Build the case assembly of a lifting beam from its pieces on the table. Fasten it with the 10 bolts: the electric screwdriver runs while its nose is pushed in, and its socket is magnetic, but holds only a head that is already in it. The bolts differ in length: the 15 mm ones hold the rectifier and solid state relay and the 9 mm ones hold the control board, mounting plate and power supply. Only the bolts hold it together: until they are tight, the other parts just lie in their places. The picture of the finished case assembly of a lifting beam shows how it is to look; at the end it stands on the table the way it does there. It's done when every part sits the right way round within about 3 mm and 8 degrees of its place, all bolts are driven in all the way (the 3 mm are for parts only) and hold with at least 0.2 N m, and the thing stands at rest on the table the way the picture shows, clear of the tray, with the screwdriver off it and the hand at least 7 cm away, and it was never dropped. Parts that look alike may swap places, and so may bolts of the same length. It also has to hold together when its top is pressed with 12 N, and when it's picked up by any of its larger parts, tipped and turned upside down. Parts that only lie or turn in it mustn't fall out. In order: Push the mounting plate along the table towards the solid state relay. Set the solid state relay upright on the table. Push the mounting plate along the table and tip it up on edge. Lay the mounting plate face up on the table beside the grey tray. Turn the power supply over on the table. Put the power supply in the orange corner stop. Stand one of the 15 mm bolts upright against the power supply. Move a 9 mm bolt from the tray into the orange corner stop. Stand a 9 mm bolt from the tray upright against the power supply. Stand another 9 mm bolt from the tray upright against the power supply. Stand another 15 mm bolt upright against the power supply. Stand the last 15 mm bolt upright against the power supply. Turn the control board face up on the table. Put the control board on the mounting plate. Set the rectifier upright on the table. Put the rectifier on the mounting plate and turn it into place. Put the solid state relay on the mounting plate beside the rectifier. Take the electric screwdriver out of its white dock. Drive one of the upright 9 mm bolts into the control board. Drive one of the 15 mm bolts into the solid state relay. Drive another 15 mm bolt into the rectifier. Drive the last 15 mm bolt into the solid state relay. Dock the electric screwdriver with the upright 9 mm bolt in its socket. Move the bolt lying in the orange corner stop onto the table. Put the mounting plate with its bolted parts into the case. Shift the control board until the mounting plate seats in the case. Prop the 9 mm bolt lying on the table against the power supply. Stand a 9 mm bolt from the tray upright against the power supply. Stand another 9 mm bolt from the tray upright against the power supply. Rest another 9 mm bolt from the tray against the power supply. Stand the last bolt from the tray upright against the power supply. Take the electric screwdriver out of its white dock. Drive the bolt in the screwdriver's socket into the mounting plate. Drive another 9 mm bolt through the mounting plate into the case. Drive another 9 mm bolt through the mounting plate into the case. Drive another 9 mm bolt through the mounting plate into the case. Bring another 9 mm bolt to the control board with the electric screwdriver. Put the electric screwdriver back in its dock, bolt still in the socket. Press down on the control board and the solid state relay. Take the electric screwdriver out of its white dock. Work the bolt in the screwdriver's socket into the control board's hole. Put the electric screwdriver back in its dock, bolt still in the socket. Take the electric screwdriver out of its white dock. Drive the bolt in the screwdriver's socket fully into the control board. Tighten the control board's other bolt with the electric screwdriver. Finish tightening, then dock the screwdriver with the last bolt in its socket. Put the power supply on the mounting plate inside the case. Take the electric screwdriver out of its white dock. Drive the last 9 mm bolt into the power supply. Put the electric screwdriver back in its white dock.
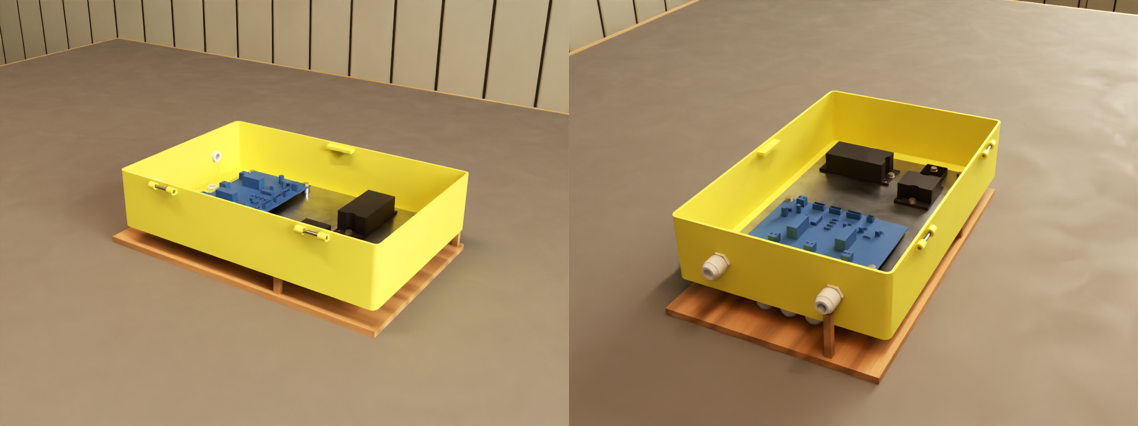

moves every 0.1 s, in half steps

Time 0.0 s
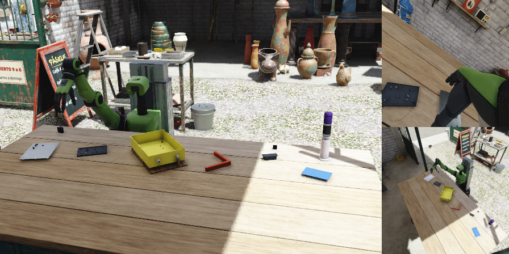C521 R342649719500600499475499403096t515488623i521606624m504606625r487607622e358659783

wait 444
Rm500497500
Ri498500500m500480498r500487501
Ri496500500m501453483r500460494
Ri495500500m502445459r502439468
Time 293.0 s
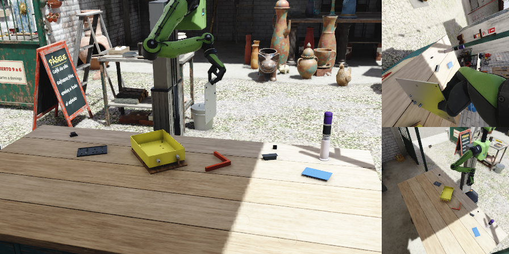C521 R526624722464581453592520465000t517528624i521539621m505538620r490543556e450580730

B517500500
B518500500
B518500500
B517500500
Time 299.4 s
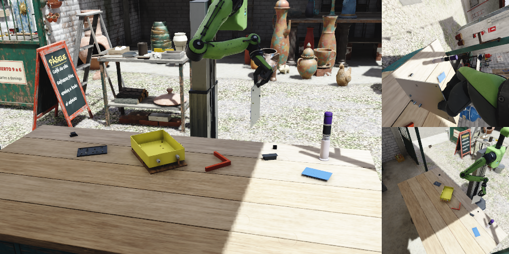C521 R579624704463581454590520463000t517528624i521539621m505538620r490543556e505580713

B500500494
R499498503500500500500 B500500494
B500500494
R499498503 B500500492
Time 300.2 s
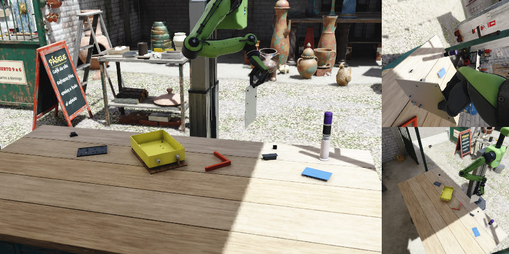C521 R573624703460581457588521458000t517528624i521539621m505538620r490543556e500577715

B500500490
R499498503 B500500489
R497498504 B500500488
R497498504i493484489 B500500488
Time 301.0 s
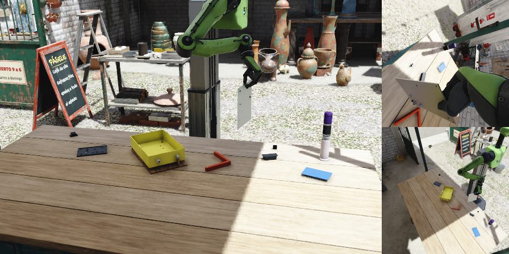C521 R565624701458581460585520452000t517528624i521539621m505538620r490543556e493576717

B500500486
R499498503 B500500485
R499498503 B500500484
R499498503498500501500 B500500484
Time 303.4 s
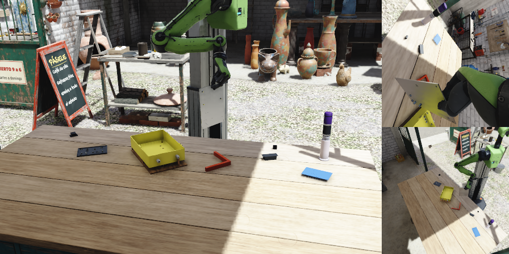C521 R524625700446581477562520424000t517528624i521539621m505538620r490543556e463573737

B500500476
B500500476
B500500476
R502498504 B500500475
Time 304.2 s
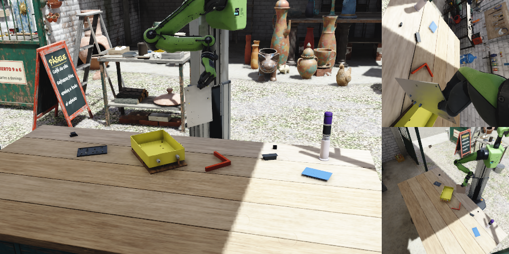C521 R508624704444581485551520416000t517528624i521539621m505538620r490543556e452572749

B500500474
R502498504 B500500474
B500500474
B500500474
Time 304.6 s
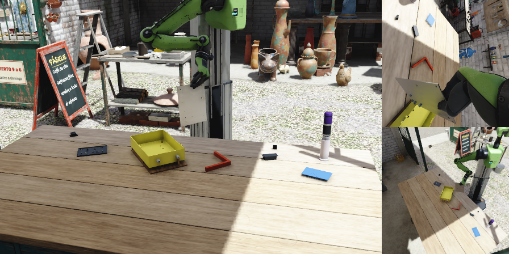C521 R500624707443581489545520413000t517528624i521539621m505538620r490543556e447572756

B500500473
B500500473
R502498504 B500500473
B500500474
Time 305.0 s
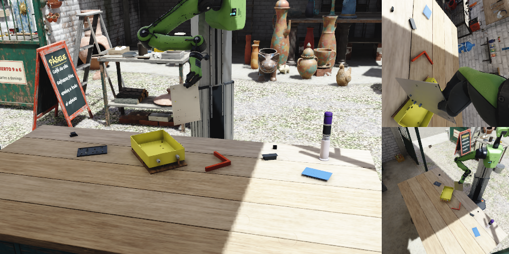C521 R492624711442581494538520410000t517528624i521539621m505538620r490543556e443572763

B500500473
B500500473
R501498502 B500500473
B500500473
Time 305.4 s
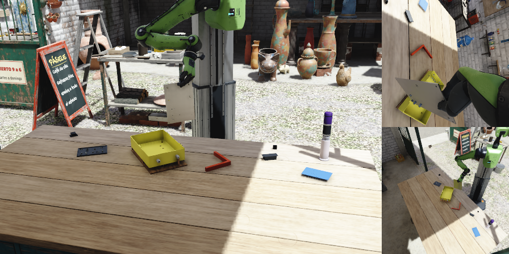C521 R484624715441581498531520407000t517528624i521539621m505538620r490543556e439571771

B500500473
B500500473
B500500473
B500500473
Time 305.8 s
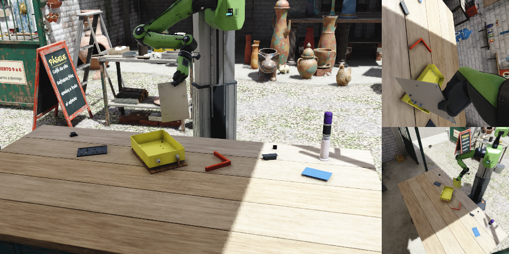C521 R476624720441581503523520405000t517528624i521539621m505538620r490543556e436571779

B500500473
B500500473
B500500473
B500500473
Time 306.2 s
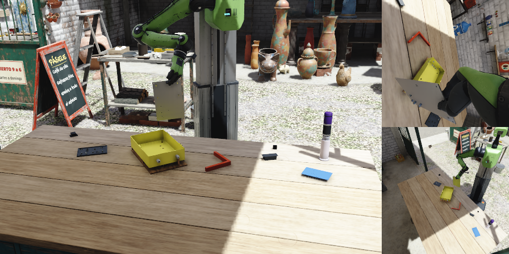C521 R469624726442581507516520403000t517528624i521539621m505538620r490543556e434571788

B500500473
B500500473
B500500473
B500500474
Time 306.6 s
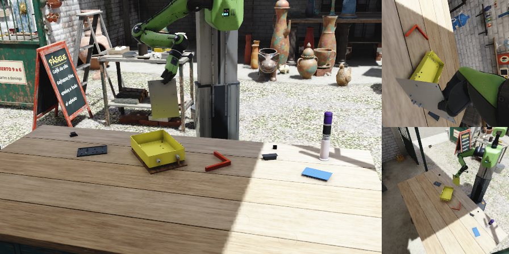C521 R462624732443581512508520402000t517528624i521539621m505538620r490543556e432571796

B500500474
B500500474
B500500474
B500500474
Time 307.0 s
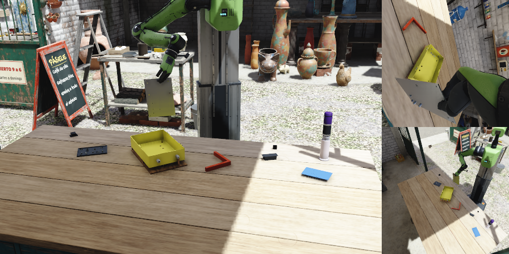C521 R456624738444581516501520402000t517528624i521539621m505538620r490543556e431571804

B500500474
R504498500 B500500474
B500500474
B500500475
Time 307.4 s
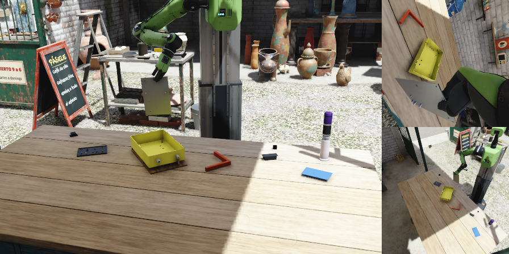C521 R451624744445581520493520402000t517528624i521539621m505538620r490543556e431572813

B500500475
R504500500 B500500475
B500500475
R504498500 B500500476
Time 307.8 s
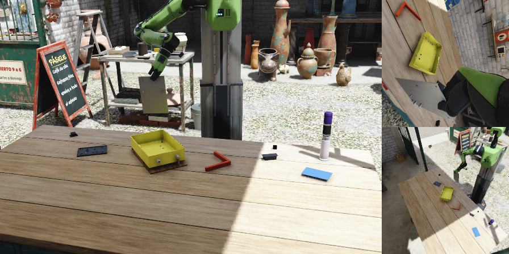C521 R447625751447581524486520403000t517528624i521539621m505538620r490543556e432572821

B500500476
B500500476
B500500476
R504498500 B500500477
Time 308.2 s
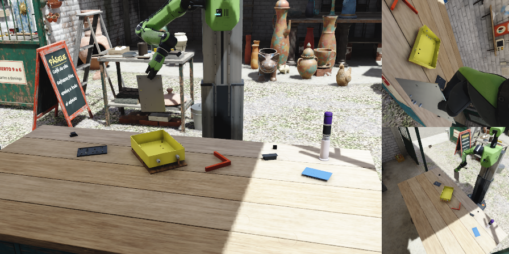C521 R443624758449581528480520404000t517528624i521539621m505538620r490543556e433572829

B500500477
R504498498 B500500478
R504498498 B500500478
B500500478
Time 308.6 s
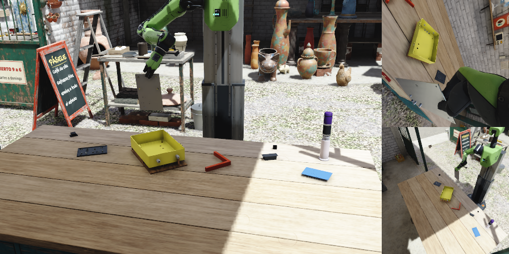C521 R439624764451581531474520406000t517528624i521539621m505538620r490543556e434573836

B500500478
R504498500 B500500479
R504498498501498502500 B500500480
R505498497 B500500480
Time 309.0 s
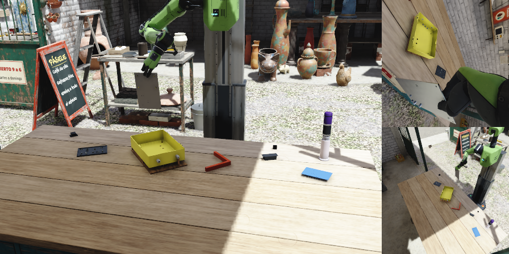C521 R436624770452581534469520407000t517528624i521539621m505538620r490543556e436574842

B500500480
B500500480
B500500480
R504498498 B500500481
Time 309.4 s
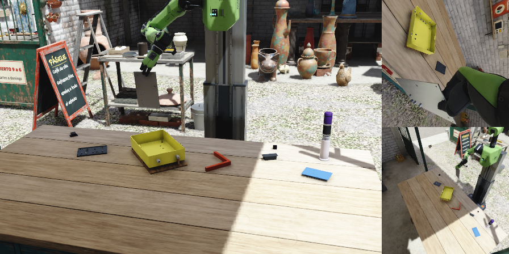C521 R434624776454581537464520409000t517528624i521539621m505538620r490543556e438574848

B500500482
B500500482
R504498498 B500500482
B500500483
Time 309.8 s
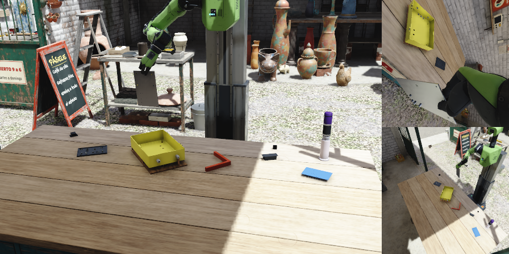C521 R433624781456581539459520411000t517528624i521539621m505538620r490543556e441575853

R504498498 B500500484
R505498497500498500500 B500500484
B500500484
R504498498 B500500485
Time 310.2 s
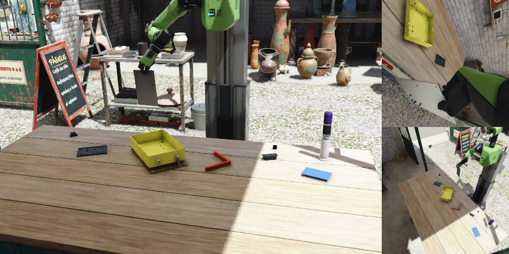C521 R431624786458581540456520413000t517528624i521539621m505538620r490543556e443575858

B500500486
R503498496 B500500486
B500500486
B500500487
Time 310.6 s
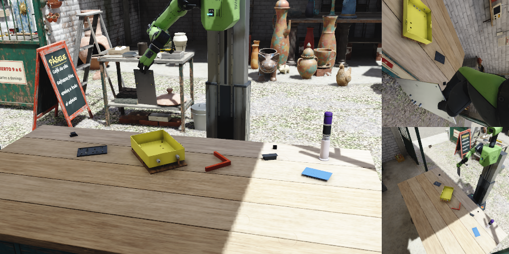C521 R430624790459581542452520415000t517528624i521539621m505538620r490543556e445576862

R504498498 B500500488
B500500488
R503498496 B500500488
B500500489
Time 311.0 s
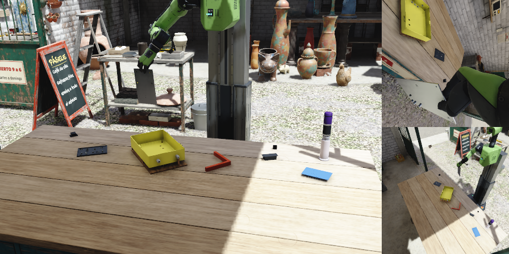C521 R430624793461581543449520416000t517528624i521539621m505538620r490543556e447576865

B500500490
R504498498501498502500 B500500490
B500500490
R504498498 B500500491
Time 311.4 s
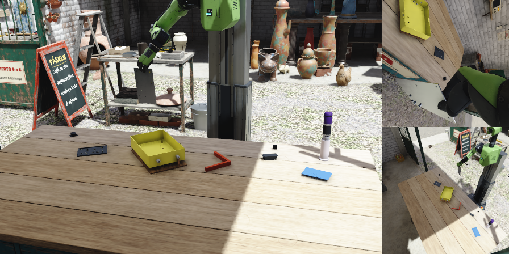C521 R429624796462581544448520417000t517528624i521539621m505538620r490543556e449577868

R505498496 B500500492
B500500493
R505498496 B500500493
B500500493
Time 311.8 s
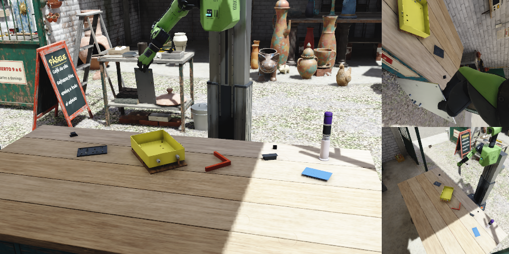C521 R429625798462581545446520418000t517528624i521539621m505538620r490543556e451578869

R504498498500500500500 B500500494
R501496497 B500500495
B500500495
R503496496502498499500 B500500495
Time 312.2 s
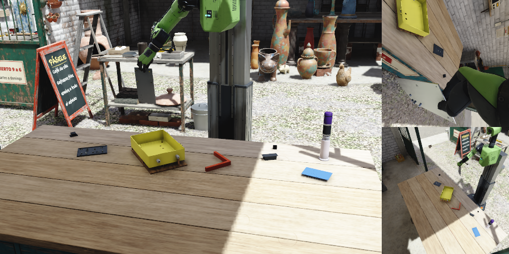C521 R429624800463581545445520419000t517528624i521539621m505538620r490543556e451579870

B500500496
R503498496 B500500497
R503498496
R503498496 B500500499
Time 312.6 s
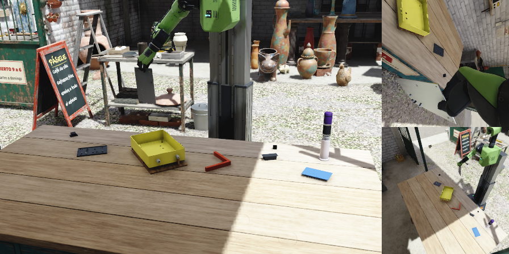C521 R429624800463581546445520419000t517528624i521539621m505538620r490543556e453581871

B500500499
R503498496
R501498497499498498500
hold
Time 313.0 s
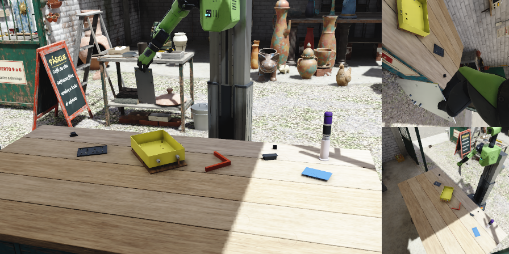C521 R428624800463581545445520419000t517528624i521539621m505538620r490543556e453581871

R502496499
hold
hold
hold
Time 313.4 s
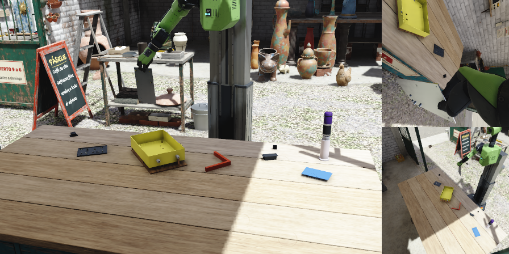C521 R428624800463581545445520419000t517528624i521539621m505538620r490543556e453579871

hold
hold
hold
hold
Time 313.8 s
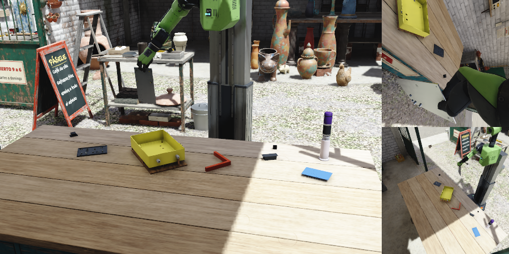C521 R428624799463581545445520419000t517528624i521539621m505538620r490543556e453579871

R502496499
R502500499
R502512499e500514500
R502528499e500532500
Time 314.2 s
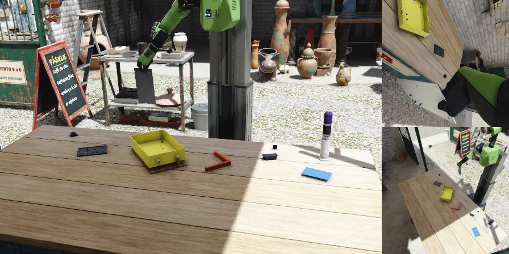C521 R428626799463581545445520419000t517528624i521539621m505538620r490543556e453580871

R504544498e500550500
R504554498e500562500
R504560498e500568500
R504562498e496572500
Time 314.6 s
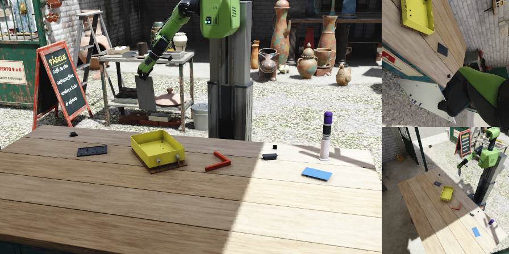C521 R428636799464582545446521419000t517528624i521539621m505538620r490543556e454590871

R504560500e493574499
R504554500e489570501
R504544500e487564500
R506532499e485550501
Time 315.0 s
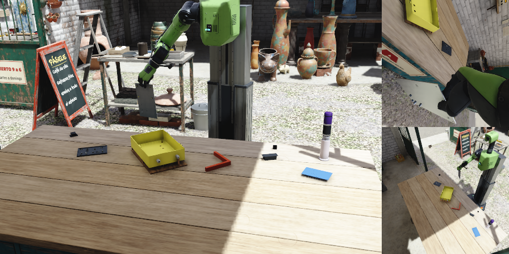C521 R428649799464582545446521419000t517528624i521539621m505538620r490543556e455601871

R506514499e487534500
hold
hold
hold
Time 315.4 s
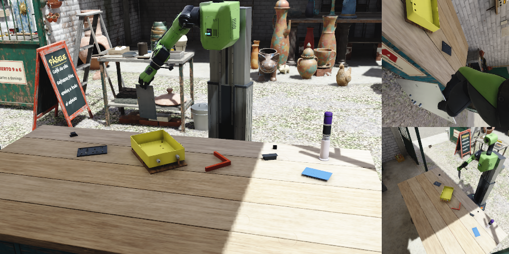C521 R428650799463581545445520419000t517528624i521539621m505538620r490543556e453605871

hold
hold
hold
hold
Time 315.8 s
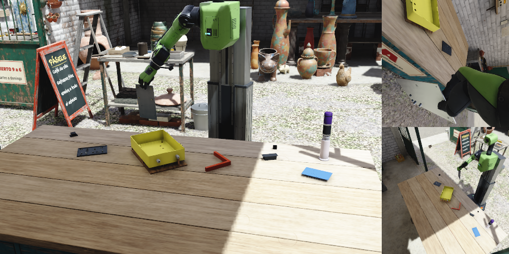C521 R428650799463581545445520419000t517528624i521539621m505538620r490543556e453605871

hold
R502498499
R490498494503502501500
R470500483504508503500
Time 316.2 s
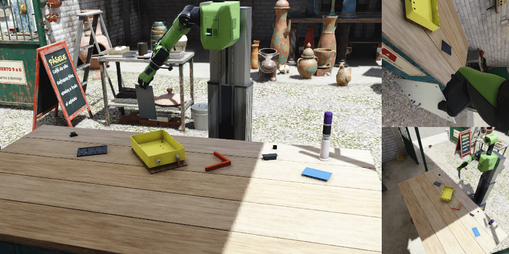C521 R427650799463581546444521420000t517528624i521539621m505538620r490543556e453606870

R452500474504512505500
R444498471503512505500
R441494473501512506500
R441494473501514506500
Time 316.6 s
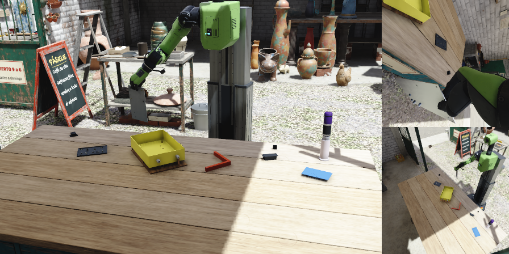C521 R415650793465579551436519425000t517528624i521539621m505538620r490543556e452613861

R442494475498514505500
R440496475496514506500
R440496475495514504500
R440494475495514504500
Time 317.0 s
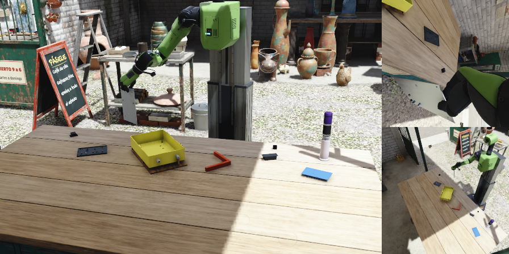C521 R403650788468579552428516432000t517528624i521539621m505538620r490543556e449616852

R442494475493514503500
R442494475493516503500
R440494475491516504500
R440494475490516502500
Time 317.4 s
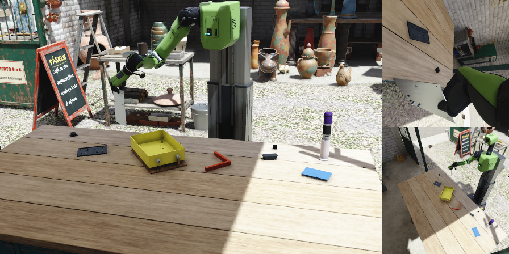C521 R390650782473581551421511440000t517528624i521539621m505538620r490543556e445617843

R441494477490516502500
R442494476489516501500
R442492475487518502500
R443492474486518502500
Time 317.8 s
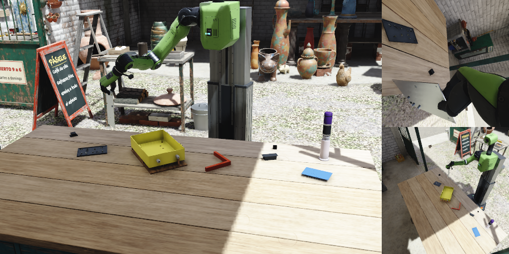C521 R378649777479585547414506450000t517528624i521539621m505538619r490543556e442616833

R446492475485518501500
R449494476487518500500
R450492475487516500500
R455492475485516501500
